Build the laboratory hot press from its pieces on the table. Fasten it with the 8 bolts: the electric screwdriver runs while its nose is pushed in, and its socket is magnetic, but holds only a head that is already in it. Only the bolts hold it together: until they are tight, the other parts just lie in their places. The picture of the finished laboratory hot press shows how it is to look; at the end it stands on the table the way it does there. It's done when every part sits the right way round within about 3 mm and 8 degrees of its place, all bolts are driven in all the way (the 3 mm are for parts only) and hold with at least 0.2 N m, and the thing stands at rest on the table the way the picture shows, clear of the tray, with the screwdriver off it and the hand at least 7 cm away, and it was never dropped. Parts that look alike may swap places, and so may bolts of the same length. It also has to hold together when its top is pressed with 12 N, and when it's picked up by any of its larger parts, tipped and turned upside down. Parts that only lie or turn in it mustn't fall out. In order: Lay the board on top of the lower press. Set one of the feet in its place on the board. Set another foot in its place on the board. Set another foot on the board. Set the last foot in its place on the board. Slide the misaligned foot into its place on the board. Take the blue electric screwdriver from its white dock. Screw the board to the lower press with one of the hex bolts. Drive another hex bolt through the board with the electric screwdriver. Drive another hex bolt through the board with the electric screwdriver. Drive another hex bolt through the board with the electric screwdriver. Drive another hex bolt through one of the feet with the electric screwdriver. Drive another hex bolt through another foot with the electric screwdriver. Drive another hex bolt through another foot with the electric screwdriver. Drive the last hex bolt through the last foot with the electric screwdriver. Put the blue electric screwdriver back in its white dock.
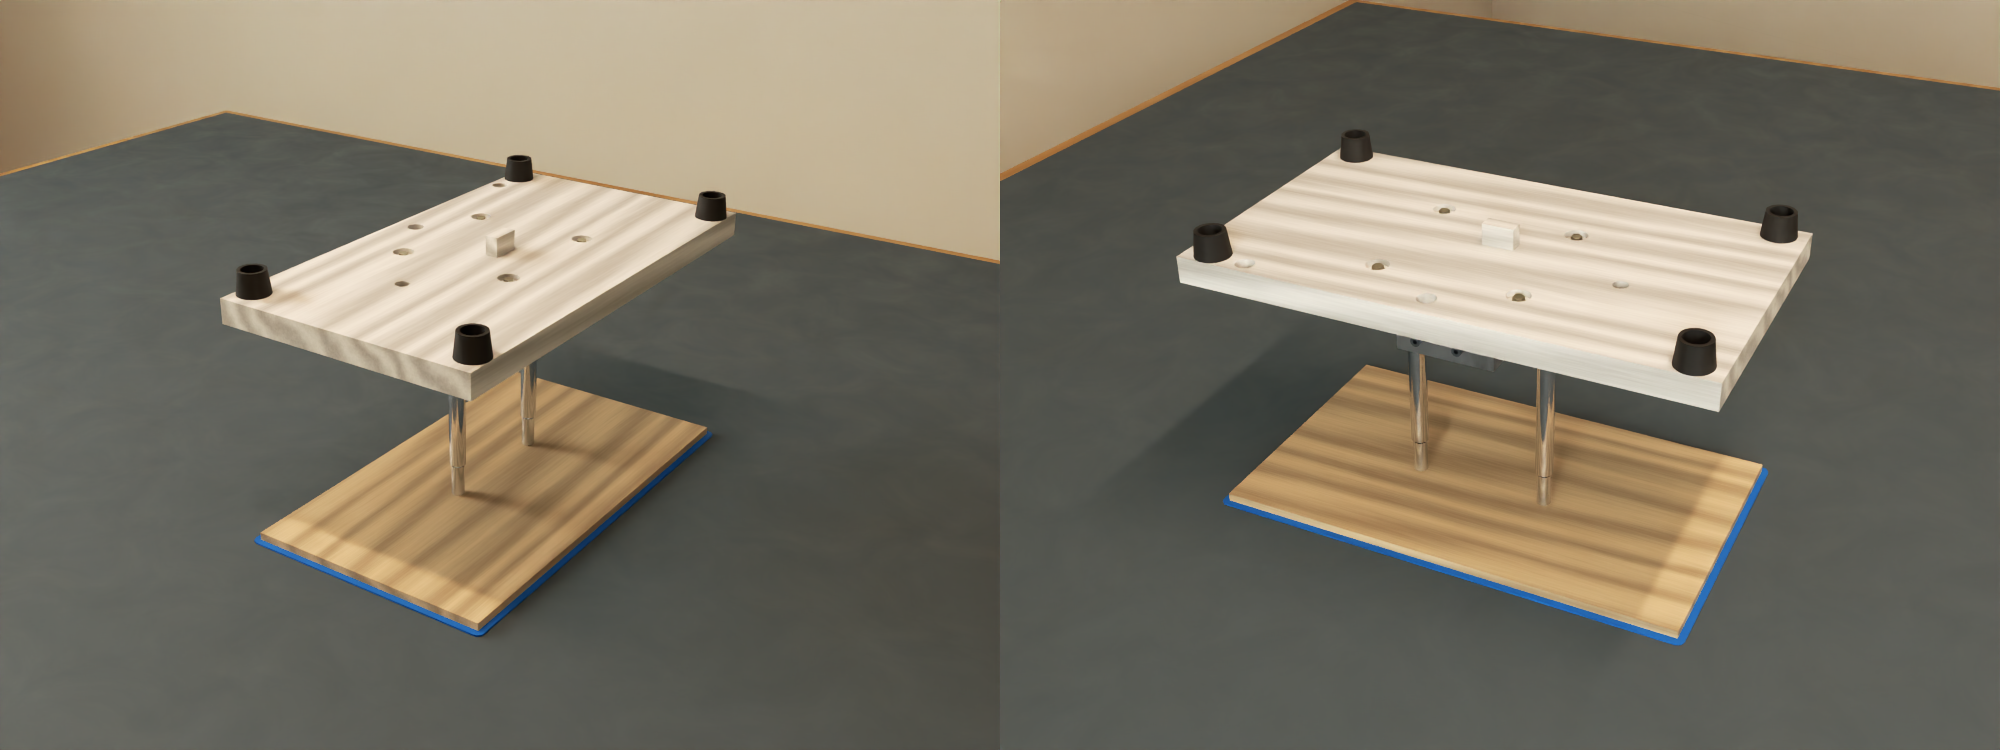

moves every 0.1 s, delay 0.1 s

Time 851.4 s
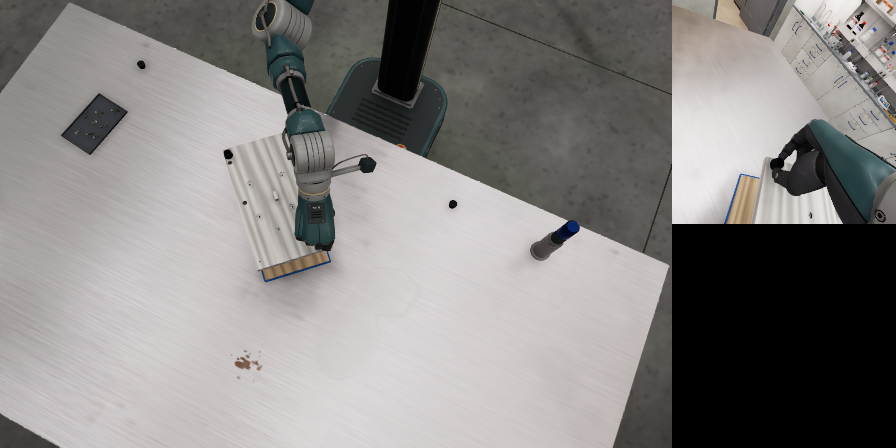C572 R495779334499600500506500400004t516533624i516560626m506545563r490543556l478542551e474744437

hold
hold
hold
hold
hold
Ri501490497
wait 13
Rt500509498
hold
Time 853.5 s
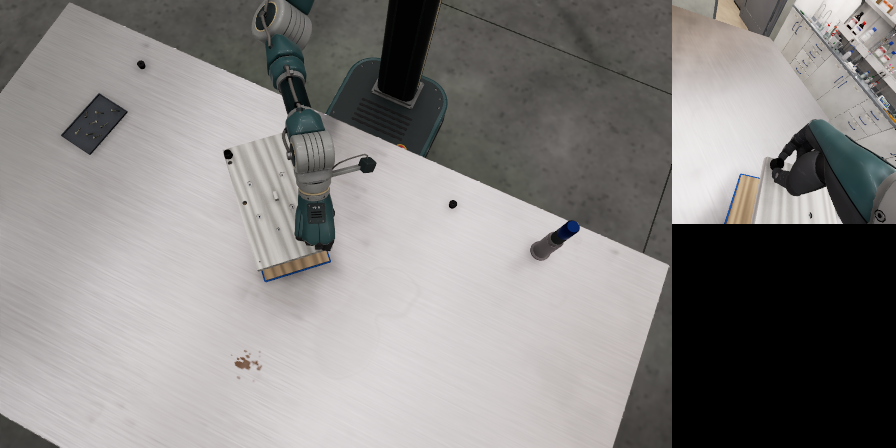C572 R495779334499600500506500400004t516533624i515560626m506545563r490543556l478542551e474744437

hold
hold
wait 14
R501501501
R501504502499500500500i501491497
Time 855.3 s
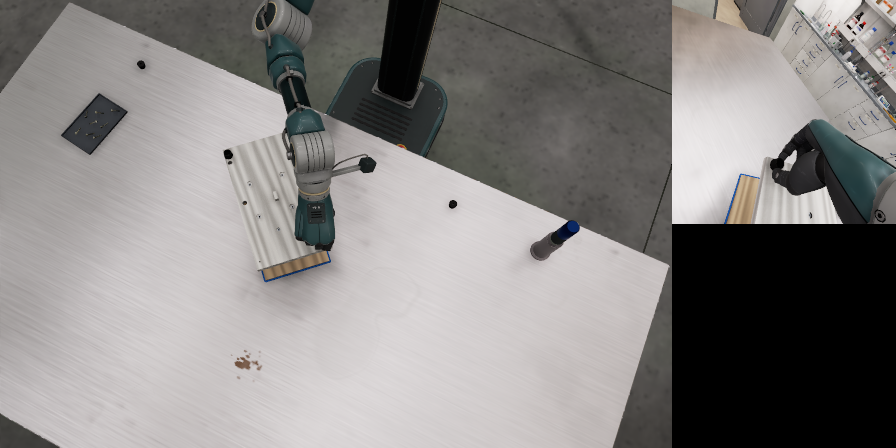C572 R495779334499600500506500400005t515533625i516560626m506545563r490543556l478542551e474744437

R501507503
R500508503499500500500t501510497
R501506502499500500500
hold
